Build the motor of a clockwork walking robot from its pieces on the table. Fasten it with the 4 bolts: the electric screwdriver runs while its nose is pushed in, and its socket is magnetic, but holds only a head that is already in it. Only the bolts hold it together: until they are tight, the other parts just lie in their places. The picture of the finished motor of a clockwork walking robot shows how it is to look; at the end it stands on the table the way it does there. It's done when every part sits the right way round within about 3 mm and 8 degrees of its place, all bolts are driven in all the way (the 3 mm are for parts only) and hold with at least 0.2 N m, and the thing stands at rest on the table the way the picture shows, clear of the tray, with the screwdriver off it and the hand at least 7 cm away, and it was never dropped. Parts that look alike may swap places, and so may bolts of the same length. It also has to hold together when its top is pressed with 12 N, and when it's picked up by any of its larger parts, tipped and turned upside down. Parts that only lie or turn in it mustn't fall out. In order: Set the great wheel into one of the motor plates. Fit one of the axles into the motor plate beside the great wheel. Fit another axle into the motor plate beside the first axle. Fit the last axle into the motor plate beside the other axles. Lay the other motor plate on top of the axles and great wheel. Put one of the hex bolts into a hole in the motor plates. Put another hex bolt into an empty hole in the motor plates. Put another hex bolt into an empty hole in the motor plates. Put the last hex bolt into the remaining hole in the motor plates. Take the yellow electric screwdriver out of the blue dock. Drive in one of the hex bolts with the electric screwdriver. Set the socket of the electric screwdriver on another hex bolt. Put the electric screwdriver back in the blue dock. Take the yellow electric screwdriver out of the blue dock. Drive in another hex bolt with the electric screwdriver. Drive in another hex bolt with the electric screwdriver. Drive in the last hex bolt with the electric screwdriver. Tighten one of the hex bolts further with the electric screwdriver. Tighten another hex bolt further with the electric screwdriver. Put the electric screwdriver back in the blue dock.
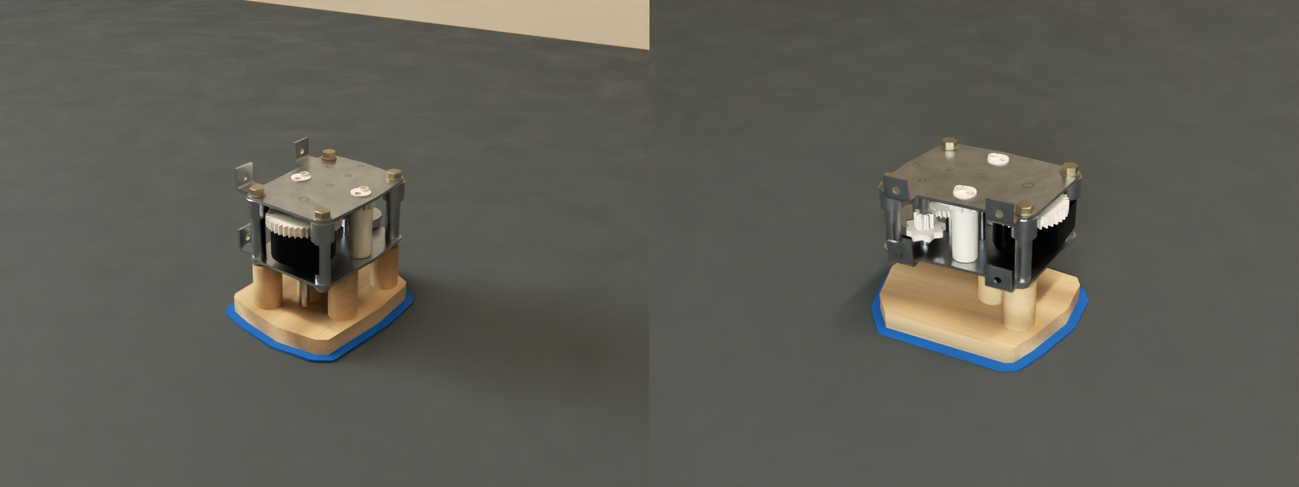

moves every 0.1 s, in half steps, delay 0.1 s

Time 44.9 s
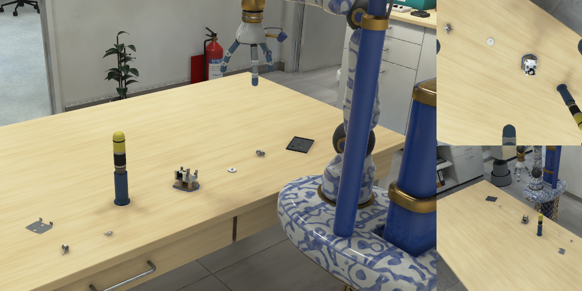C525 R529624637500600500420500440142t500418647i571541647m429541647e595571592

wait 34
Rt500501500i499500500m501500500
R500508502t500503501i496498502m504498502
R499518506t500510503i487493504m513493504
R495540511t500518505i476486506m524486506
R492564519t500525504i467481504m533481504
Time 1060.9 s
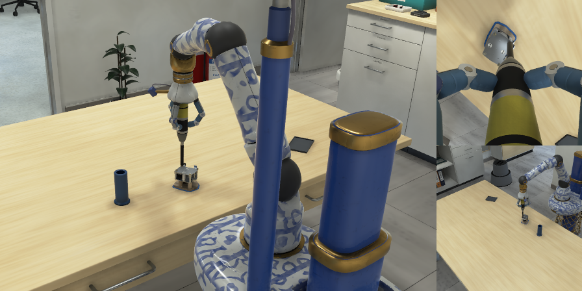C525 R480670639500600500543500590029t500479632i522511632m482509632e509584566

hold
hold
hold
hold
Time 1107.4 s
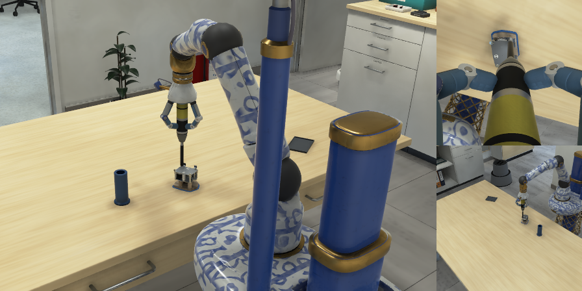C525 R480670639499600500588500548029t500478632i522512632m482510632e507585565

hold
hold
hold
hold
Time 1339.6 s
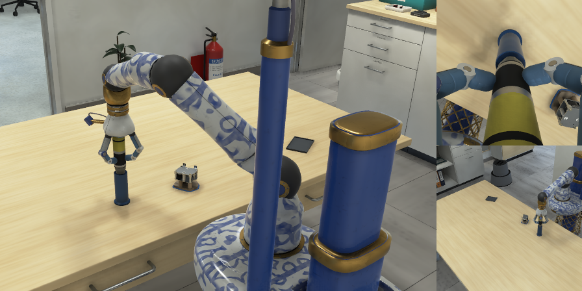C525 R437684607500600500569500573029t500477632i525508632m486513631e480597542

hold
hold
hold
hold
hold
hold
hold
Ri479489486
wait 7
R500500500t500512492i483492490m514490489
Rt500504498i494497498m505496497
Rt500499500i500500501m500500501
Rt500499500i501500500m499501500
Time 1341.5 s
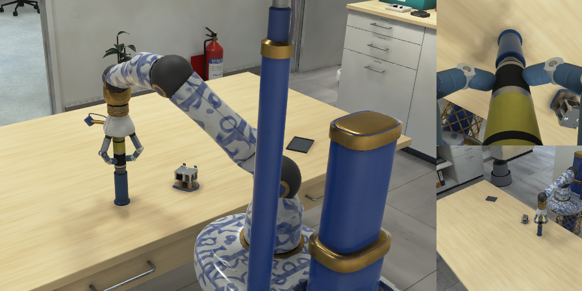C525 R437684607500600500569500573030t500477632i525508633m486513631e480597542

Rt500498500i501501500m498501500
Rt500498499i501501499m498501499
Rt500494500i504503500m493503500
Ri504506501m491503501
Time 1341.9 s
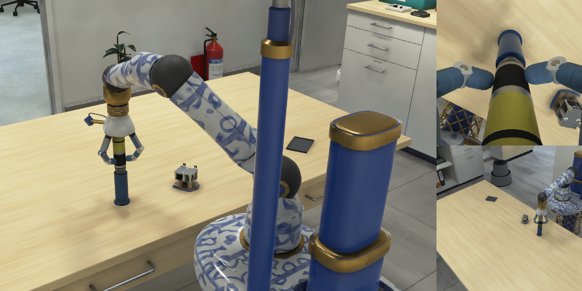C525 R437684607500600500569500573035t500474632i527509633m484514631e480597542

Ri501505500m492501501
Rt500499500i498503500
Rt500497502i500503502m494501503
Rt500494505i503504505m493503506
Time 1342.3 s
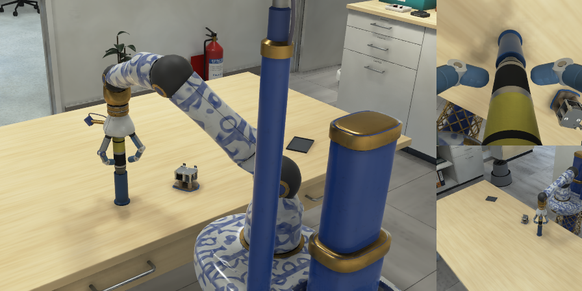C525 R437684607500600500569500573045t500470633i528515633m475516632e480597542

Ri504503505
Rt500497503
Rt500499501
hold
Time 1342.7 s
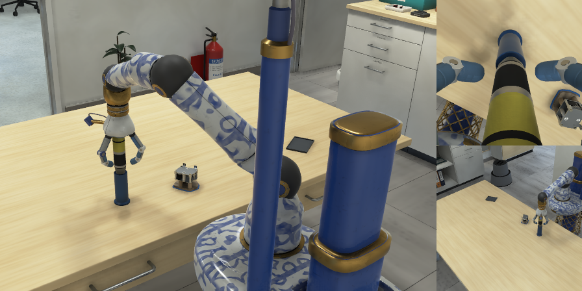C525 R437684607500600500569500573057t500464638i532518638m469519638e480597542

hold
hold
hold
Rt500499501
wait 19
R500492500
R498480502
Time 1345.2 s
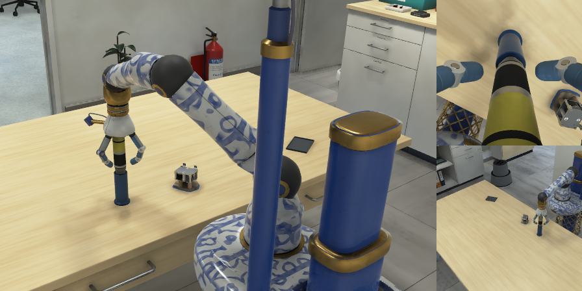C525 R437684607500600500569500573058t500463639i532518638m469519638e480597542

R497462503
R495446503
R498426502
R498408502
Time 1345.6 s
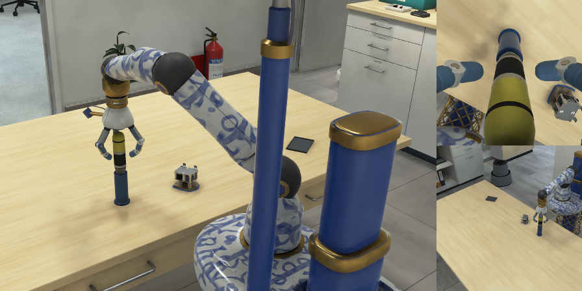C525 R436676607500600500569500573058t500463639i532518638m469519638e482596542

R500406500e514488503
R500416500
R500436500
R502458500
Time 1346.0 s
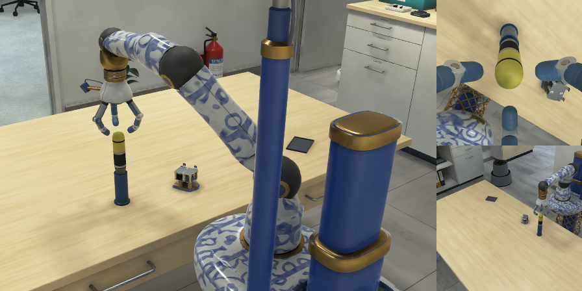C525 R436657607500600501569500573058t500463639i532518638m469519638e486592542

R502480500
R500494500
hold
hold
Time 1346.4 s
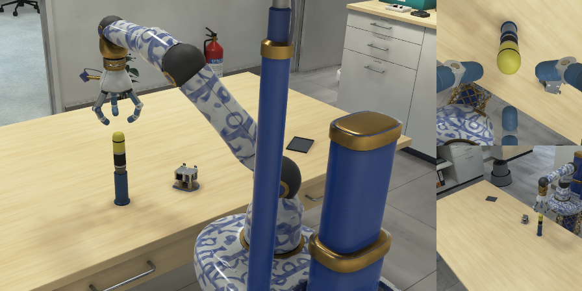C525 R436651608500600500569500573058t500463639i532518638m469519638e486592543

hold
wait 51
R507498506
R518498512
R537500527
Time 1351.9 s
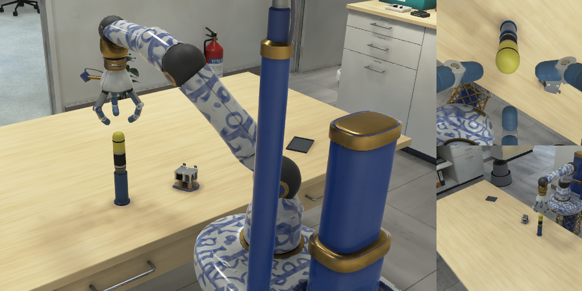C525 R437651608500600500569500573058t500463639i532518638m469519638e487591543

R555500539
R571502550498504500500
R579504558496508499500
R580516563492522498500
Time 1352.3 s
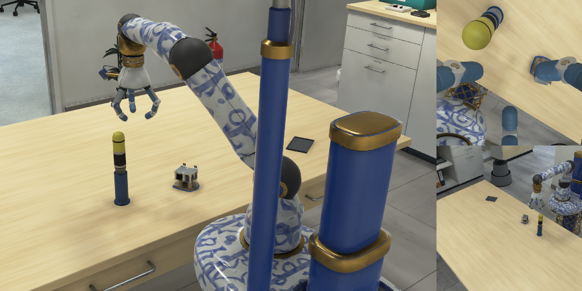C525 R450652617500600499570501571058t500463639i532518638m469519638e490589546

R578526562486538499500e495518552
R570538556480552496500
R559546550477560493500
R551548546475562490500
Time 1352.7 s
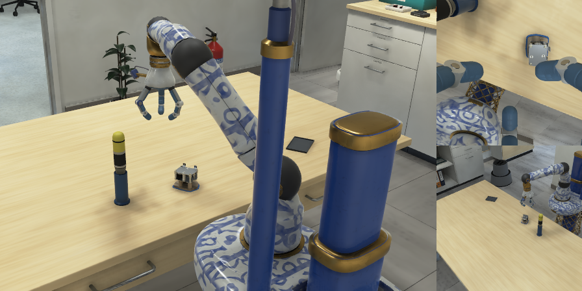C525 R466658629500599487588506546058t500463639i532518638m469519638e490592557

R549548546476562489500
R548548543475562484500
R547550545475560482500
R549550546476560480500
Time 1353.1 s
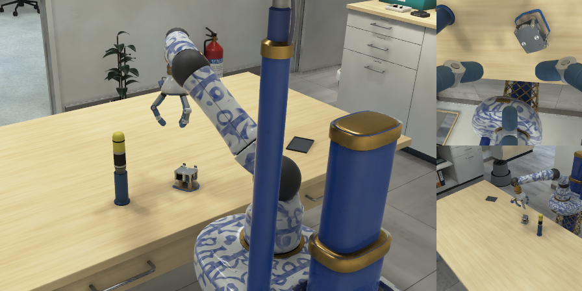C525 R476668639500595469600501500058t500463639i532518638m469519638e489604575

R550552544476558478500
R545558537476552478500e538564578
R539562529480544479500e543554567
R527562516487532485500
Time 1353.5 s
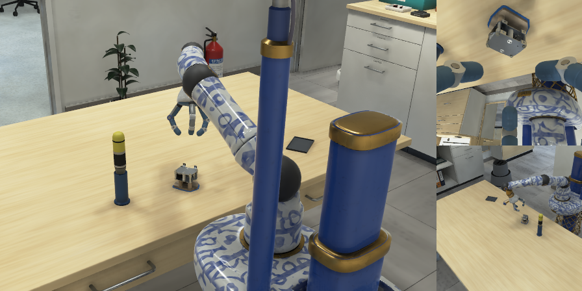C525 R486680647499588453591481462058t500463639i532518638m469519638e494619594

R514560503494518490500
R504556493
R500554490
R498544489
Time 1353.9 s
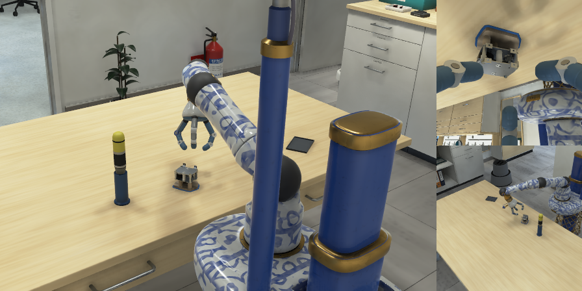C525 R489693647498586448584473453058t500463639i532518638m469519638e497626599

R498532491
R499516496
R500504498
hold
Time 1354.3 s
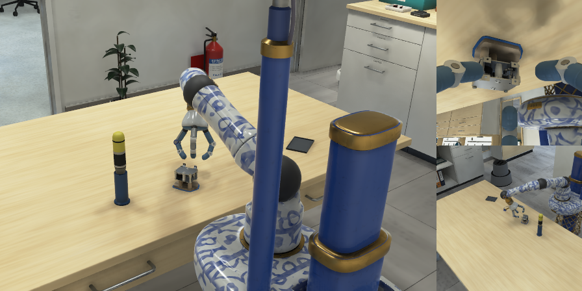C525 R489699646498586449584474453058t500463639i532518638m469519638e495627598

hold
hold
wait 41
R500496500
R500488502504500501500
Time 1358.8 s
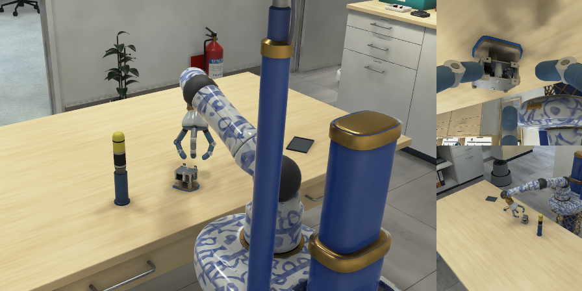C525 R489699646498586449584474453058t500463639i532518638m469519638e495627598

R500474502512500501500
R500458502521500498500
R499442504527500498500
R501428506531500499500
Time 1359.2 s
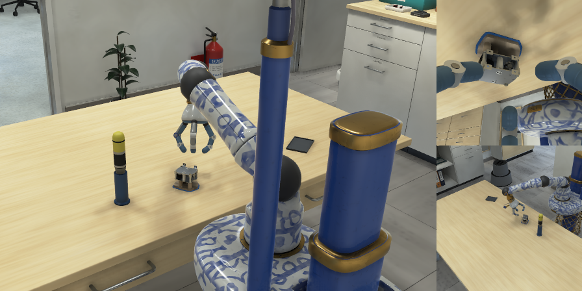C525 R489692646499591459584479450058t500463639i532518638m469519638e493621594

R501420504535500500500
R499418504537500498500
R499424504535500498500
R499432504529500496500
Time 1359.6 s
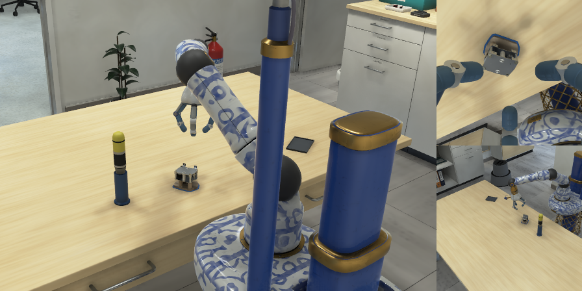C525 R489676648499599484584492446058t500463639i532518638m469519638e491605580

R500446502523500497500
R500464502516500500500
R502480502511500498500
hold
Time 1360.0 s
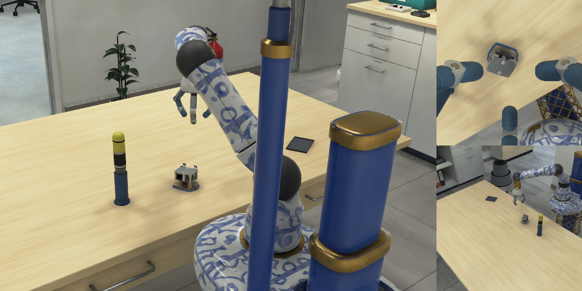C525 R489666649500600499584500445058t500463639i532518638m469519638e492596569

hold
hold
hold
hold
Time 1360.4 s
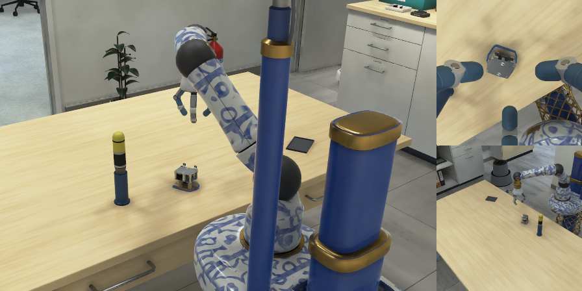C525 R489665649500600501584500445058t500463639i532518638m469519638e492596568

hold
hold
hold
hold
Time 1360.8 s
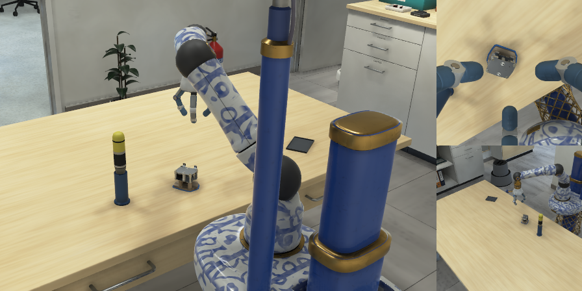C525 R489665649501600500584500445058t500463639i532518638m469519638e492596568

done
